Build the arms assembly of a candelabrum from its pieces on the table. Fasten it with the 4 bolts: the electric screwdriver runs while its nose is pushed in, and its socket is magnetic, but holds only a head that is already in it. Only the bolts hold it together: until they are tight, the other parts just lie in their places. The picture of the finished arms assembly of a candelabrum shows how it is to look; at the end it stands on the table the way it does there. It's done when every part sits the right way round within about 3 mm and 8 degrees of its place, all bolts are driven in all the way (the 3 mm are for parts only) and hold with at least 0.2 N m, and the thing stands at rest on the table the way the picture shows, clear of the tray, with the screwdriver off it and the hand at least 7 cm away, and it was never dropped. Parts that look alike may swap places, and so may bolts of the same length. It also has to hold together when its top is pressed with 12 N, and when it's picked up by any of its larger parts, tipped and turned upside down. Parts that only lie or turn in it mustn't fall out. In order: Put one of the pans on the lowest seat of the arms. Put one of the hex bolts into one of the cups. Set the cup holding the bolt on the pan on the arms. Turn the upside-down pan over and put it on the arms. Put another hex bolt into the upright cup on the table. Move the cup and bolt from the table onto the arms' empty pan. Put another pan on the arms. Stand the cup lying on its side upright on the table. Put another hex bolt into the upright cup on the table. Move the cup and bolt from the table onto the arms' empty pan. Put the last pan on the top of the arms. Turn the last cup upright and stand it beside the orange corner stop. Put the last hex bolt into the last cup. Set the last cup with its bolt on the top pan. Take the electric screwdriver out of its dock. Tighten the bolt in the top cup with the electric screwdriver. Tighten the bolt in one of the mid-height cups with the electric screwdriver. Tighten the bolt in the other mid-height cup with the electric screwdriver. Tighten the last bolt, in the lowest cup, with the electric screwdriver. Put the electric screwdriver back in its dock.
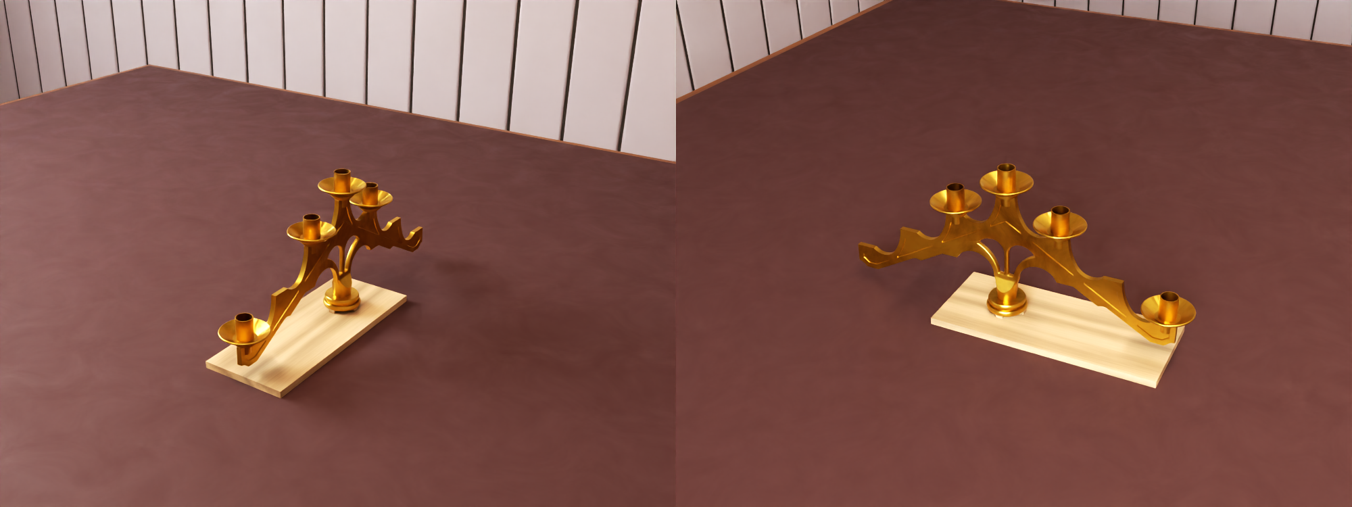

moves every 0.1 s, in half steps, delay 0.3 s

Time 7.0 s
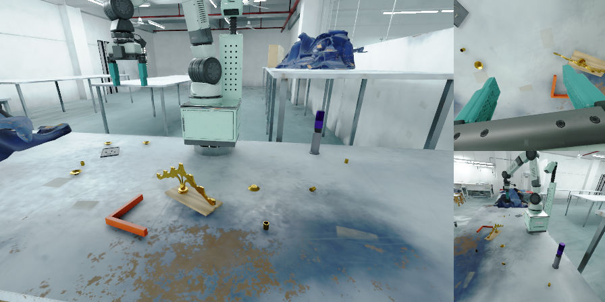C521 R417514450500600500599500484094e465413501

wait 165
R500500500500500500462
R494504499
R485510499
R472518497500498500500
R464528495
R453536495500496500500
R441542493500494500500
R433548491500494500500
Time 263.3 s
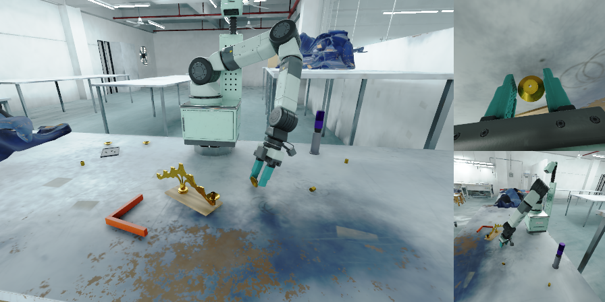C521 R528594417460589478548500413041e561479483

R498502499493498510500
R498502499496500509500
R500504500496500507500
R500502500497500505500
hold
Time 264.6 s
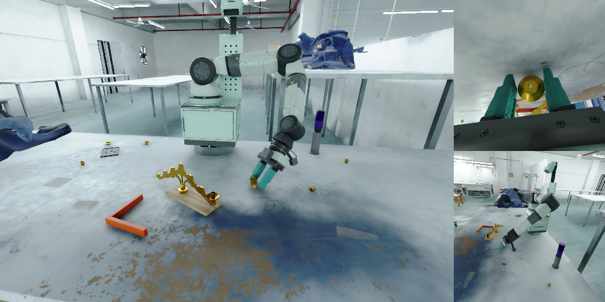C521 R528595417446578469549500413041e567492494

hold
R500500500
hold
hold
hold
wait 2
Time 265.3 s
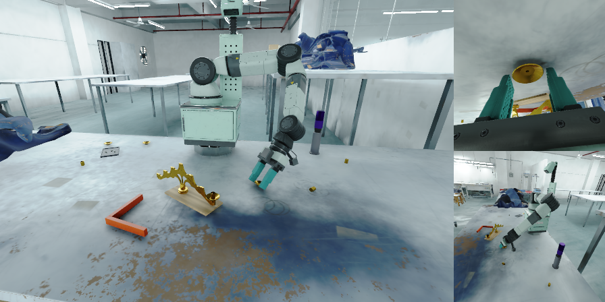C521 R528595417446578469549500413050e567492494

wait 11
R502496501
R505488503
R507478504501502498500
R509474504503502495500
R507474504505504489506
R508478502507506486500
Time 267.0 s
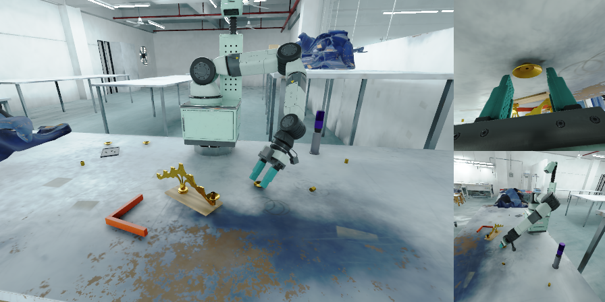C521 R529592418446579470548500413050e567490495

R505482503512510481500
R504484502513510478500
R503482499513512473500
R499484497513512471500
R497484496512512472500
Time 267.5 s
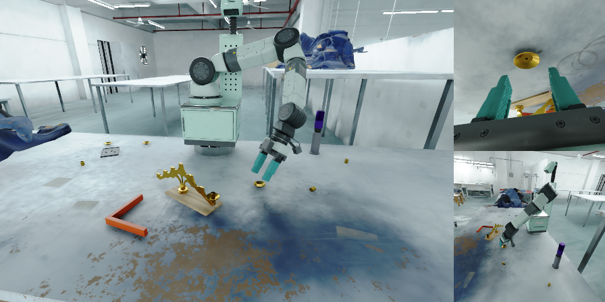C521 R530587418457588480543500410056e561475486

R497482496512512472500
R498482499510512471500
R497484501509510473500
R496486500507510477500
R498488499505508480500
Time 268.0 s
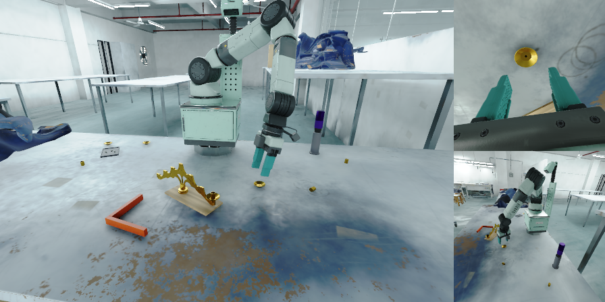C521 R530582418481598494532500405056e544458469

R498496499505506485500
R500504500504506488500
R500510500502504492500
R500512500
R499510502501500498500
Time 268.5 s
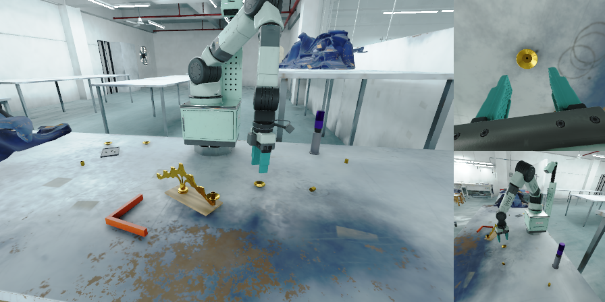C521 R530580418498600499525500403056e531451460

R499510502
R500508500
hold
R500500500
hold
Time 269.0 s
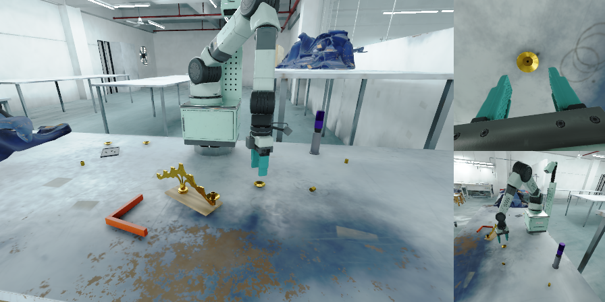C521 R530583418500600500524500403056e529452457

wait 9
R500502500
R500512500
R499524502
R501534503
R501540503
R499540502
R499534502
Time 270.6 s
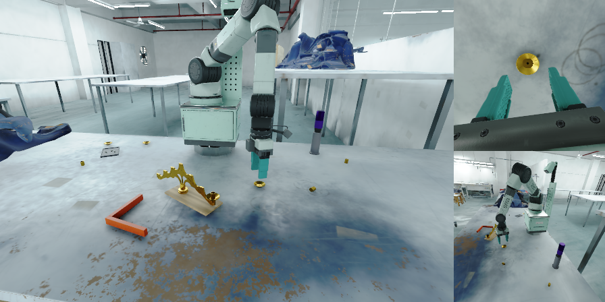C521 R530587418500600500524500403056e529456455

R499526502
R502516501
R500510500
R500506500
hold
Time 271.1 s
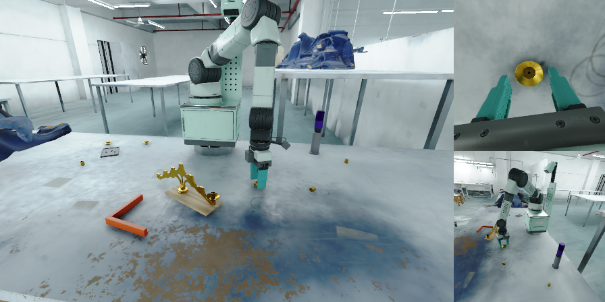C521 R530596419500600500524500403056e529462450

R500500500499500502497
hold
hold
R500500500500500500497
hold
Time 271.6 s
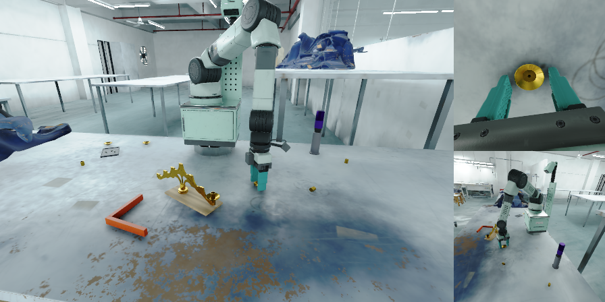C521 R530597419500600500524500403053e530463450

R500500500500500500497
hold
R500500500500500500497
hold
R500500500500500500497
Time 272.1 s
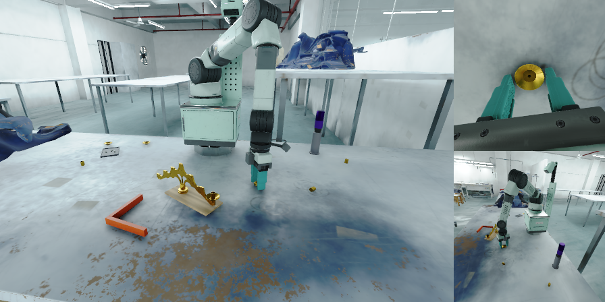C521 R530597419499600500524500403047e530463450

hold
R500500500500500500497
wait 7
Re490498493
hold
hold
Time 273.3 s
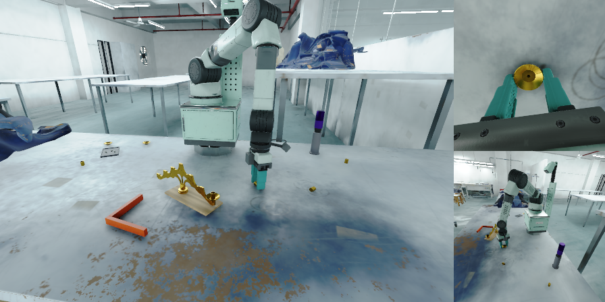C521 R530597419499600500524500403041e530463450

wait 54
R500498500
R500488500
R498476499
R486466497500506500500
R471460495500512500500
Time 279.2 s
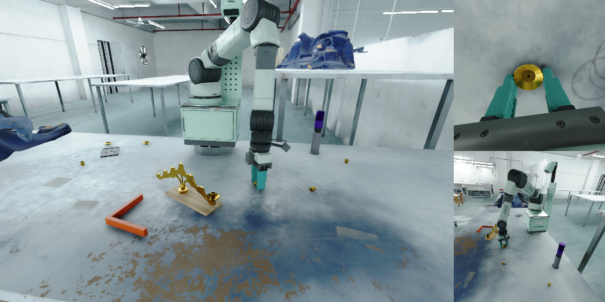C521 R530596419499600500524500403041e529461450

R456456489500518500500
R445452486500522500500
R435452483502528501500
R432450479502534501500
R434450480500536500500
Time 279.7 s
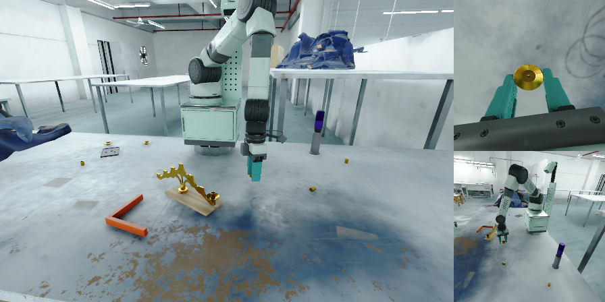C521 R522586417500600499514500401041e523452452

R437454479500536500500
R432462479500536500500
R427466481500536500500
R428470484500536500500
R428474484500536500500
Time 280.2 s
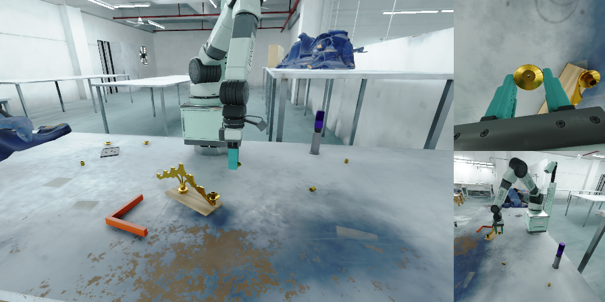C521 R504573411500600500481500402041e515444454

R428476482500534500500
R428480479500530500500
R435486478500524500500
R441492479500520500500
R454500484500514500500
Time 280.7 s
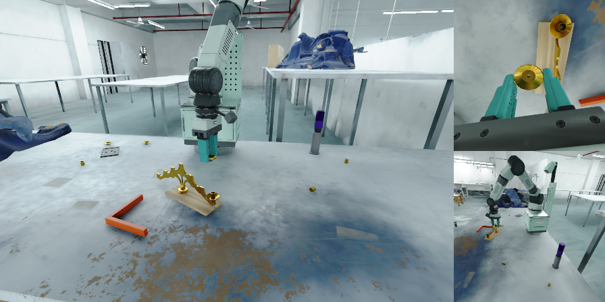C521 R484565407500600500450500413041e507442451

R470508489500510500500
R483512494
R496514500
R499512502
R502506501
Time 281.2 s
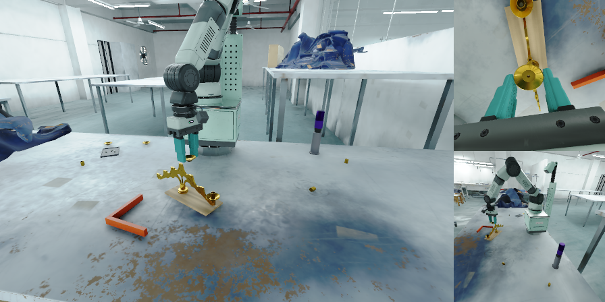C521 R471565402501600500438500422041e501445447

R503502499
hold
hold
hold
hold
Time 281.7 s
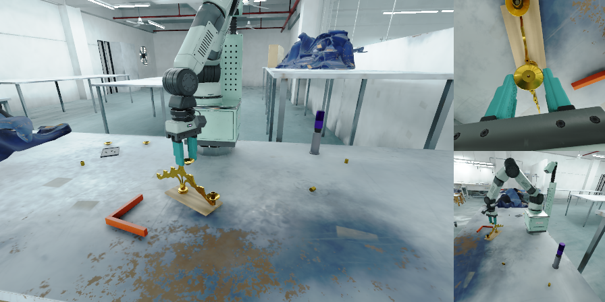C521 R471567402500600500438500422041e501446446

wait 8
R500502500
R503510499500504500500
R506520496500506500500
R509524496500506500500
R509526496500508500500
R504522497
R501518498500502500500
